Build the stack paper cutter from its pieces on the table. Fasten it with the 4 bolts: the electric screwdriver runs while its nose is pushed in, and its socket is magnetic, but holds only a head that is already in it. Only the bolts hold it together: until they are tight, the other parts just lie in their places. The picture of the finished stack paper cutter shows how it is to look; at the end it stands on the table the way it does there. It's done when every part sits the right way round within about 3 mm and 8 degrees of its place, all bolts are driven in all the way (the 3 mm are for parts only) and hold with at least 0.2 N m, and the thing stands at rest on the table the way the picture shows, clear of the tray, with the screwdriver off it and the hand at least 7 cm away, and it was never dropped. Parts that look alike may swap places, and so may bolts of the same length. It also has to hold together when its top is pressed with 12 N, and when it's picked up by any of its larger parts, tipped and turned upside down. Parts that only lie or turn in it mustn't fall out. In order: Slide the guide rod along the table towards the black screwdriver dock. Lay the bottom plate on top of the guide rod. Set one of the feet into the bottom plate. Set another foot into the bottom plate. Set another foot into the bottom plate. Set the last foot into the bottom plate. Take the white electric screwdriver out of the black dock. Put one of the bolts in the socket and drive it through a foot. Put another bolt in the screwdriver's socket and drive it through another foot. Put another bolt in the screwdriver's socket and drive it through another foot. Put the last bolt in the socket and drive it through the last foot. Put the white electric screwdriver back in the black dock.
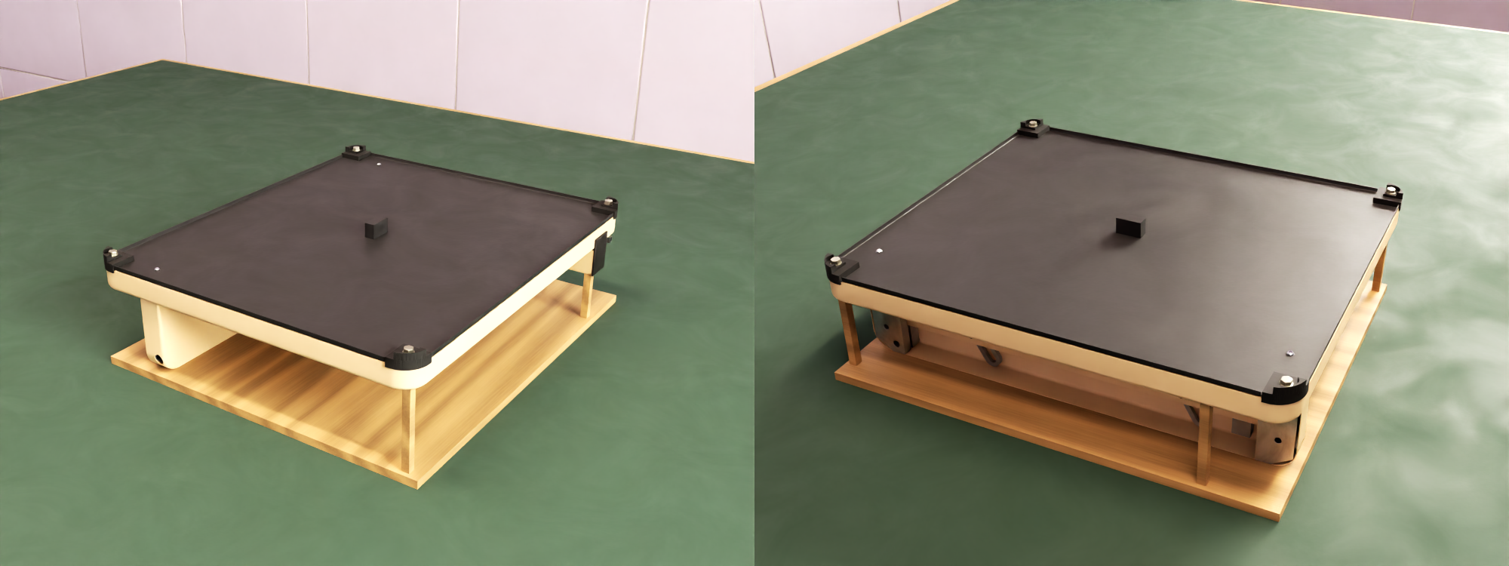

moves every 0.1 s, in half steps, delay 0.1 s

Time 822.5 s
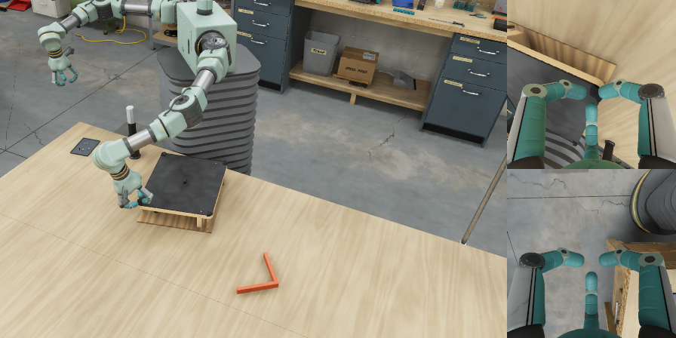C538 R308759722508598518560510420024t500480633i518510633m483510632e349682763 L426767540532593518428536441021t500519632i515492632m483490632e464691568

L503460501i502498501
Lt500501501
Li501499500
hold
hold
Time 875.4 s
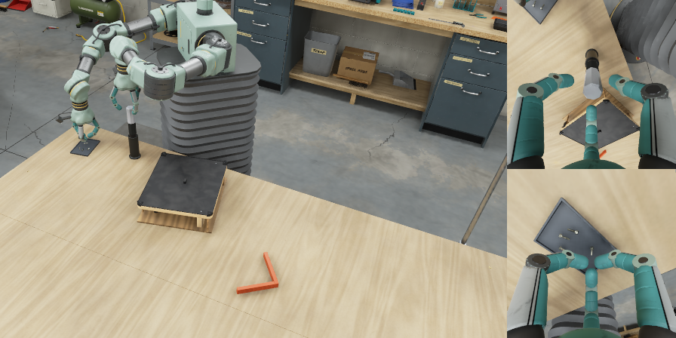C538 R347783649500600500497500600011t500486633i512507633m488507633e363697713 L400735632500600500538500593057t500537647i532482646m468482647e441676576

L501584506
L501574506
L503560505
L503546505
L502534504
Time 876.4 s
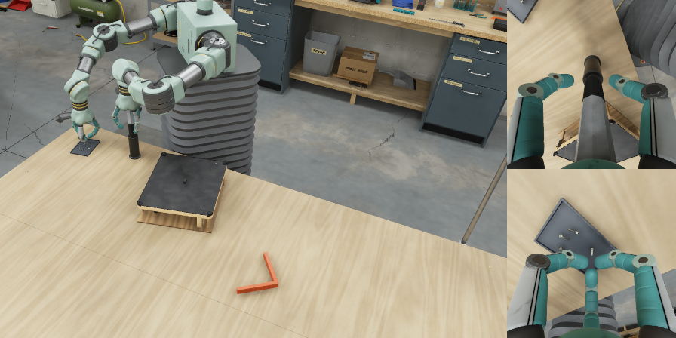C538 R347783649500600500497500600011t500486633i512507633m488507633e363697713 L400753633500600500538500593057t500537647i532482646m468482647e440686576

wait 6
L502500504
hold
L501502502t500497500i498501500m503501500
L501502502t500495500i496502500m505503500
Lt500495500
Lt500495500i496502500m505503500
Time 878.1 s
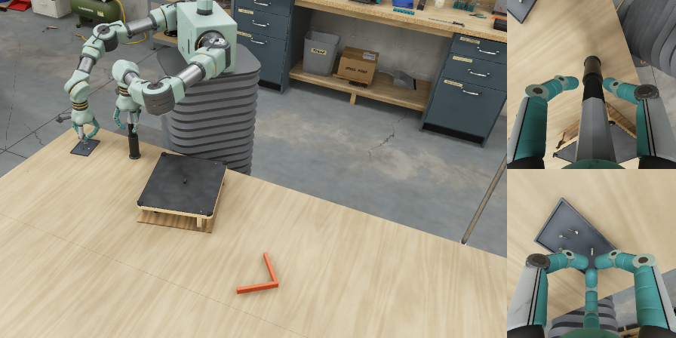C538 R347783649500600500497500600011t500486633i512507633m488507633e363697713 L400754633500600500538500593037t500526647i525486646m478487647e440687577

Lt500495500i496502500m505503500
Lt500495500i496502500m500500499
Lt500499500i496502500m500500499
Li496502500
L502500504i496502500
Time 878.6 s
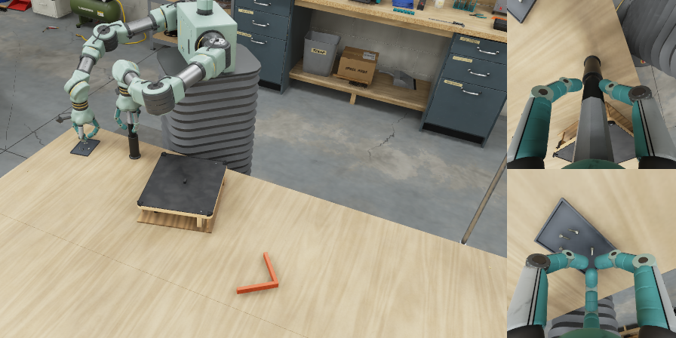C538 R347783649500600500497500600011t500486633i512507633m488507633e363697713 L400754633500600500538500593029t500521647i519489646m479487647e440687577

Li496502501
L502502504i496502501
Li496503500
L501500502t500493497i493505495m508505496
Lt500485493i484510489m518511491
Lt500479489i476514482m526515484
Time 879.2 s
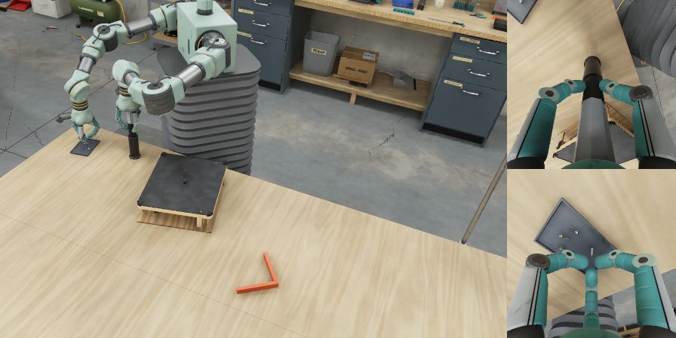C538 R347783649500600500497500600011t500486633i512507633m488507633e363697712 L400754633500600500538500593023t500520646i515491646m481488646e440687577

L502500504i477514484m525515486
L502500504t500480490m524515486
Lm523515486
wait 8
Le495476503
Re503504497
hold
L501502502
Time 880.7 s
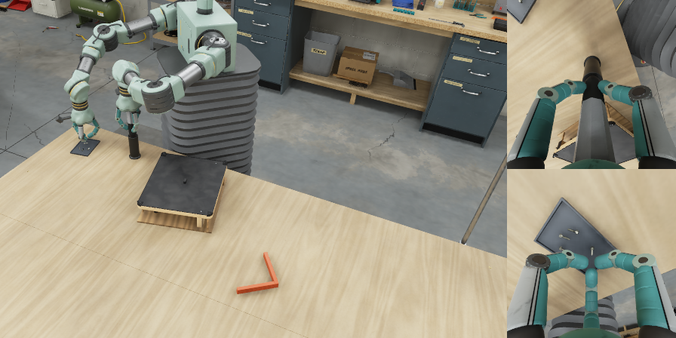C538 R347783649500600500497500600011t500486633i512507633m488507633e363697712 L400754633500600500538500593023t500519646i514491646m481488646e440685577

L501494502m523516486
L502480504
L502458504
L503426505i477515484
L502398504
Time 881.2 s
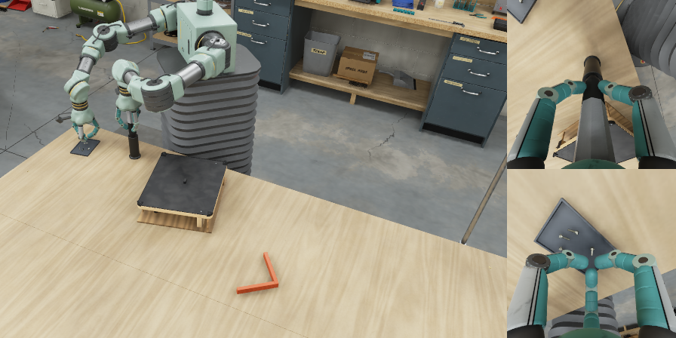C538 R347783649500600500497500600011t500486633i512507633m488507633e362697713 L400752633500600500538500593023t500520646i514491646m481489646e440682577

L504384505
L504378505
L503382503i478515484
L501392502
L501410502
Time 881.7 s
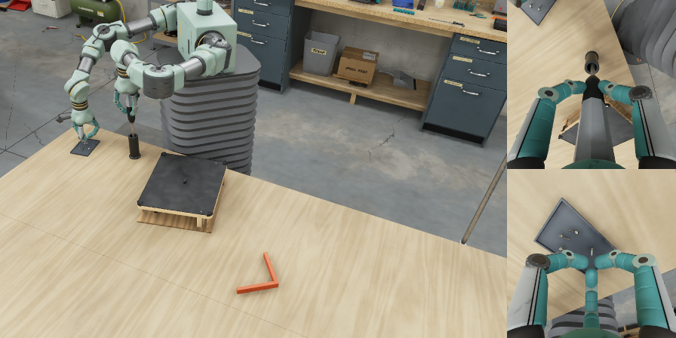C538 R347783649500600500497500600011t500486633i512507633m488507633e362697713 L400731633499600500538500593022t500520646i514491646m482489646e441669577

L501434502
L503458501
hold
hold
L502494504
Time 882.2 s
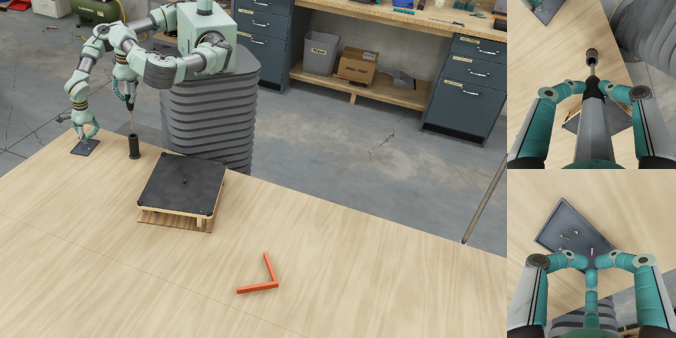C538 R347783649500600500497500600011t500486633i512507633m488507633e362697713 L400722633500600500538500593022t500520646i514491646m482489646e442664577

hold
hold
hold
hold
Lm522516485
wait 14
Lm522517485
hold
hold
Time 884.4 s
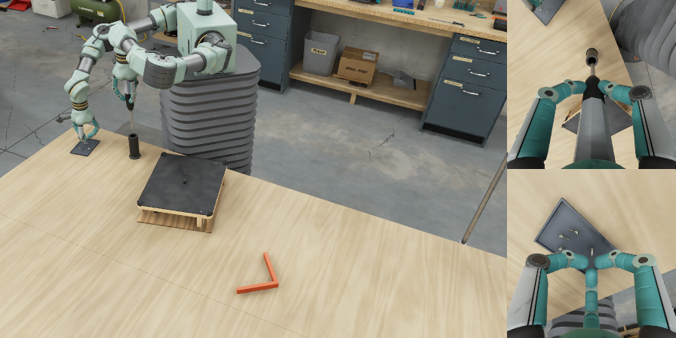C538 R347783649500600500497500600011t500486633i512507633m488507633e362697713 L400721633500600500538500593022t500520646i514491646m481489646e442664577

hold
hold
hold
hold
hold
Li478516484
hold
hold
hold
hold
hold
hold
hold
hold
hold
hold
hold
hold
hold
hold
hold
hold
hold
hold
hold
hold
hold
hold
hold
hold
hold
hold
hold
hold
hold
hold
hold
hold
Li479516484
hold
hold
hold
hold
hold
hold
hold
hold
hold
hold
hold
hold
hold
hold
hold
hold
hold
hold
hold
hold
Lm521517485
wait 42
R502500504
R501508506
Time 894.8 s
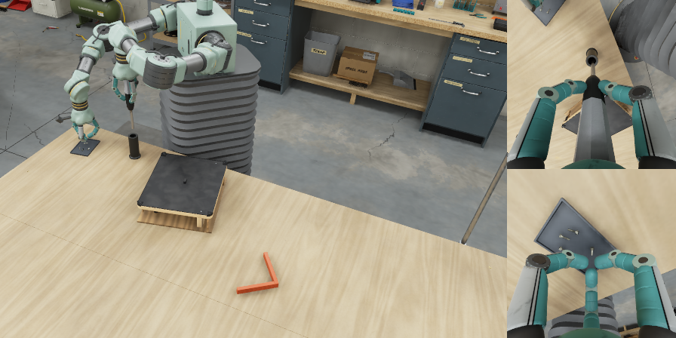C538 R347783649500600500497500600011t500486633i512507633m488507633e362697713 L400721633500600500538500593023t500520646i514492646m481489646e442664577

R499518507
R499526507
R500528504
R502526504
R502520504
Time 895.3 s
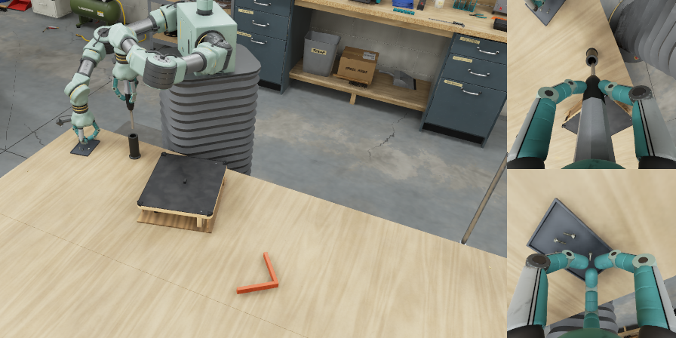C538 R347788649501600500497500600011t500486633i512507633m488507633e363700712 L400722633500600500538500593023t500520646i514492646m481489646e442664577

hold
hold
R503500503
Rt500505500i496498500m504497500
hold
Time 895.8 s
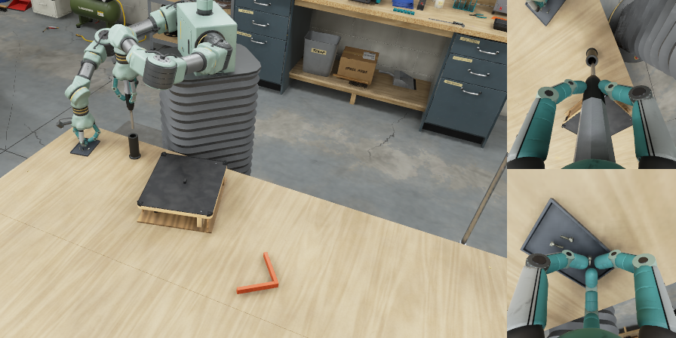C538 R347790649500600500497500600010t500487633i511506633m489506633e364702712 L400721633500600500538500593023t500520646i514492646m481489646e442664577

Rt500505500i495498500m505497500
Rt500505500i495497500m505498500
R502492504t500500499i499500500m503499500
R502480504t500503498i497498497m504498497
R502462504t500504497i495497496m505497496
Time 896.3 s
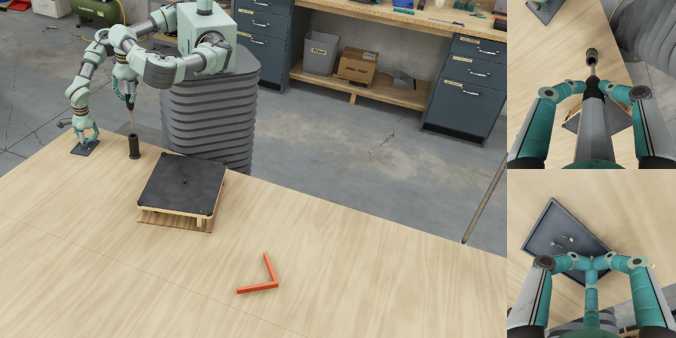C538 R347789649500600500497500600000t500492633i507504633m493504633e364701712 L400722633500600500538500593023t500520646i514492646m481489646e442664577

R503436501t500506497i494496495m506496495
R501412502t500504498i495497497m505497496
R503390505500502500500
R502378508
R502376508
